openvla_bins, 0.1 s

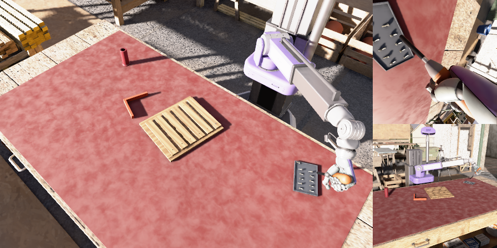R 502 236 1037, -70 71 4, 70 68 22, 0, tips 36 65 102, 19 31 74, 6 29 74, -8 26 70, -20 27 70. Base. Camera 1092, 0 -63 -77

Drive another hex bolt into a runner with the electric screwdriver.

127 129 127 119 129 133 0 128 128 128 128 128 128 128 128 128 128 128 128 128 128 128 128 128 128
